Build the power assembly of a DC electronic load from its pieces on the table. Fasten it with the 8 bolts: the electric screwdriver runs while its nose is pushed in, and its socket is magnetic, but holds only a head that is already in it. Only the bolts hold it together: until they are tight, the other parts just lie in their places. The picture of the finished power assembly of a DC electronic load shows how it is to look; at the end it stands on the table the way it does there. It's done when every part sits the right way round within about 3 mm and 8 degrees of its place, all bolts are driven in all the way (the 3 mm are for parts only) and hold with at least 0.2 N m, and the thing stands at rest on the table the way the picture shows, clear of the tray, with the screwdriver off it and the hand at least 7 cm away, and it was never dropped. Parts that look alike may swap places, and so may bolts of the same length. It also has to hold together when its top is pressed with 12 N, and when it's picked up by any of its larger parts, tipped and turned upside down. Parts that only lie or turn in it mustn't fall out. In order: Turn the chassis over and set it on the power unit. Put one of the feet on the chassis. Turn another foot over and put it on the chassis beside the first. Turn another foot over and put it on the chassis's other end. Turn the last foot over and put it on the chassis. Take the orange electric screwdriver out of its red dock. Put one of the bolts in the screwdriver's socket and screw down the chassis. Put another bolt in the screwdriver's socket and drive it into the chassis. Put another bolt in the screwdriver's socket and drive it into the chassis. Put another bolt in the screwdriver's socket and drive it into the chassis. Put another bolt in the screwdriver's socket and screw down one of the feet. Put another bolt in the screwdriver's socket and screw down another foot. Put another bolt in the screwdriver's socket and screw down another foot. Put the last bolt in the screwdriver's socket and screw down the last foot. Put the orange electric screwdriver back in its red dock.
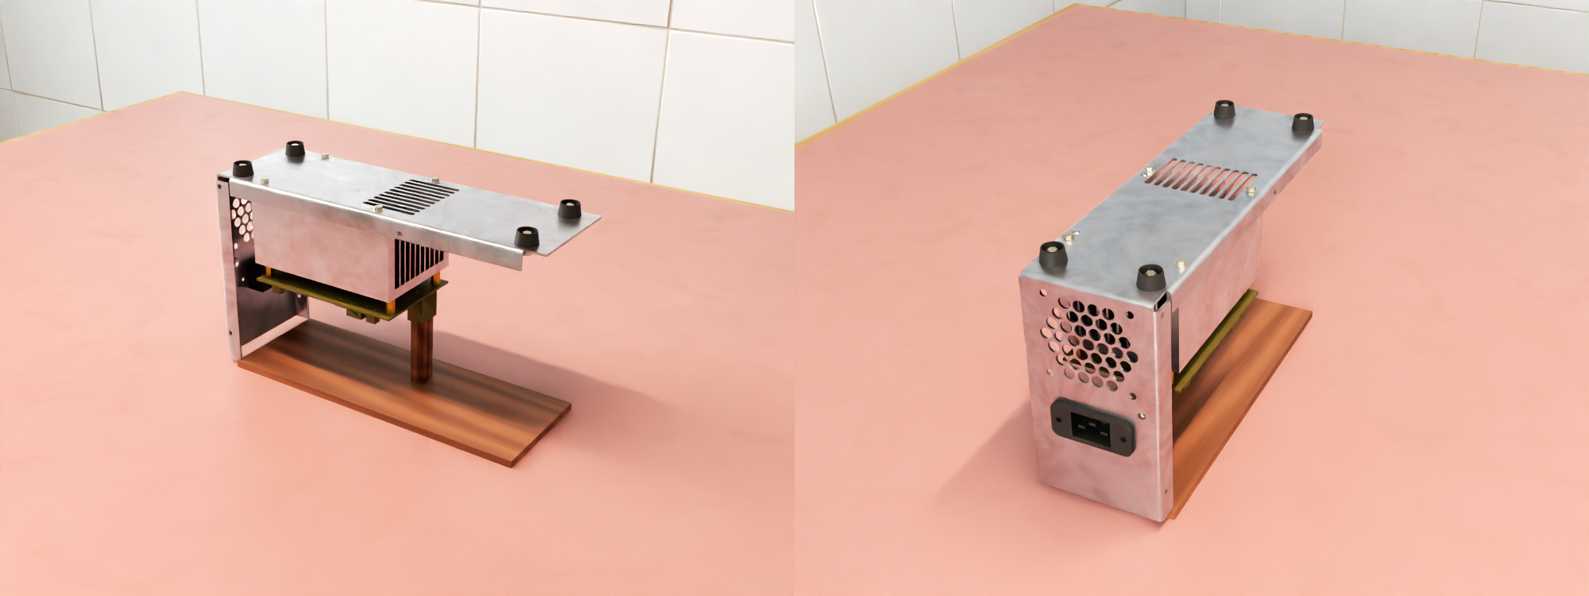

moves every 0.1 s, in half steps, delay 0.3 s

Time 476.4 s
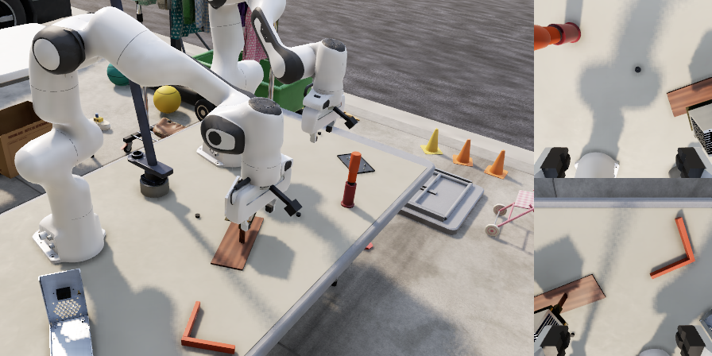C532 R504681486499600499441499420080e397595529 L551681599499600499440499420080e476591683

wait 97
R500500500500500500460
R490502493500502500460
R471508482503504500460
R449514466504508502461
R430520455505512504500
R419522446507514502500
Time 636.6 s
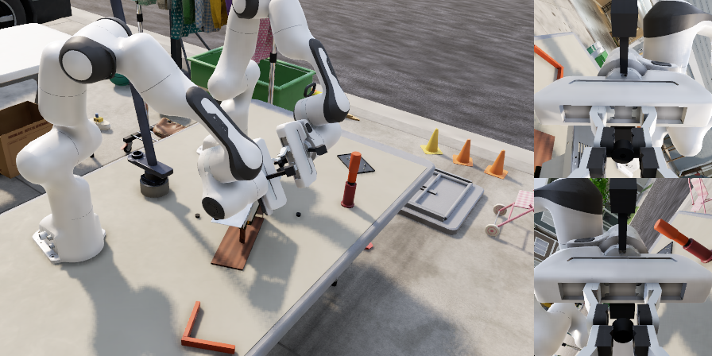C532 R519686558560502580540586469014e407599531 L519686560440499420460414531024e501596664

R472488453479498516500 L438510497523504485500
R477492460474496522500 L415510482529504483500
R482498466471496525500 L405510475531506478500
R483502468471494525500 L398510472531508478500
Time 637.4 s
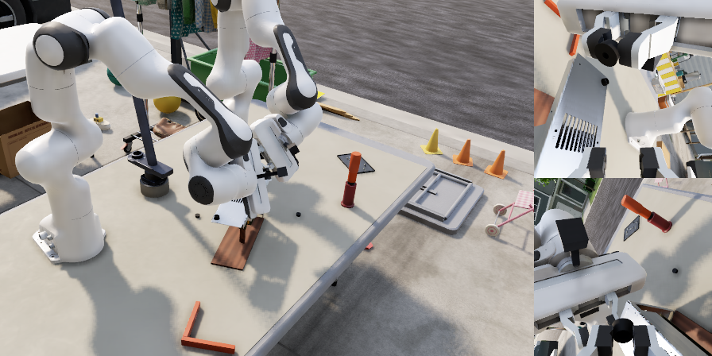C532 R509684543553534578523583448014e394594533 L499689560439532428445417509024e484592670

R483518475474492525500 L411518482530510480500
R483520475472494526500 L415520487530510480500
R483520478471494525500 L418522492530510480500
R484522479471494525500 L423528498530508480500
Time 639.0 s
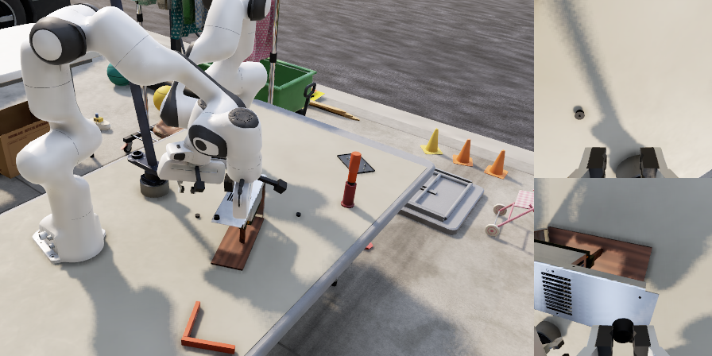C532 R495698526503598518491518402014e390593537 L450722571479597493408477468024e479595657

R493552498491500502500 L521572550504494482500
R496548498 L513570530
R497534500 L507562512502500496500
L505552504
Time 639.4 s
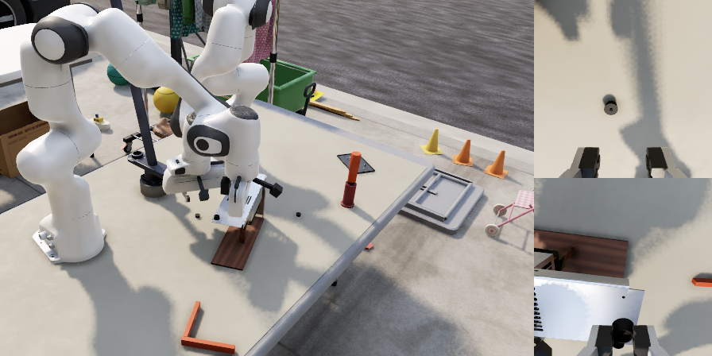C532 R492704524500600500489500401014e390593538 L454738584496600499408496462034e480598650

L502534499499500498500
L500518500
R500500500
hold
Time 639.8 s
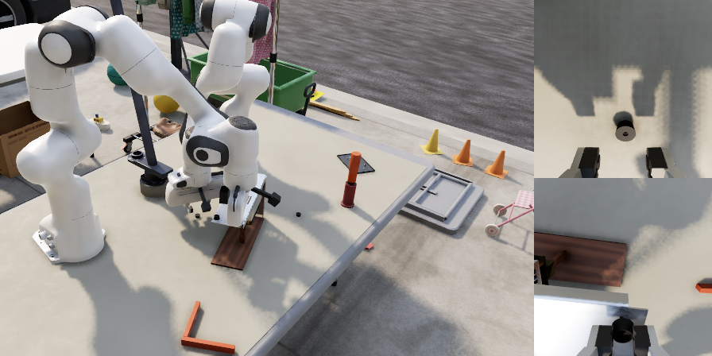C532 R492710524500600499489499401014e394594537 L455750587499600500408499461034e480604639

L500498500
hold
hold
hold
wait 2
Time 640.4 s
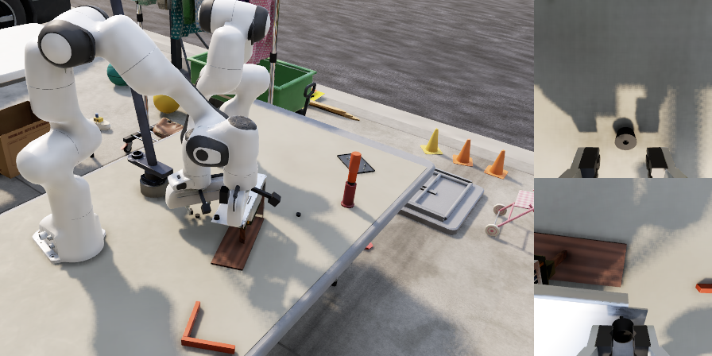C532 R492710524500600499489499401014e394594537 L455752587499600499408499461034e479606637

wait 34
L500500497
L500500493
R500502500 L500502490
R500504500 L501504494
R500508500 L502506499
R501508502 L500506500
R500506503 L500506500
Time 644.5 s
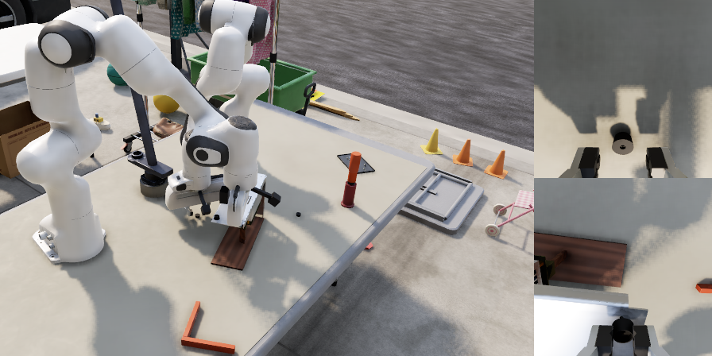C532 R492710524500600499489499401014e394594537 L455752585499600500408499461034e479606637

R500504503 L500506500
R498504501 L500504500498500501466
R500504500
R500504500500500500514
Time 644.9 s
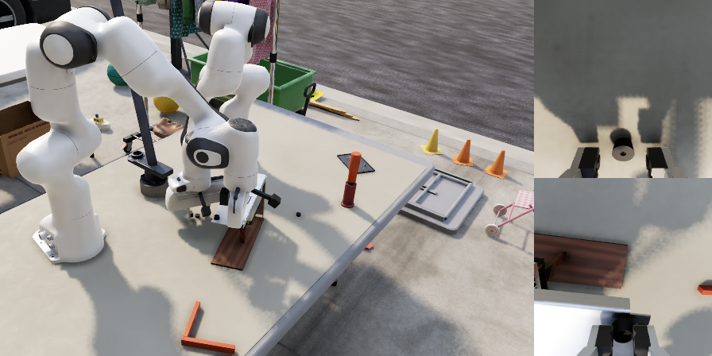C532 R492712525500600499489499401014e395594536 L455753585499600500408499461034e479607636

R500502500500500500512
hold
hold
R500494500 L500494500
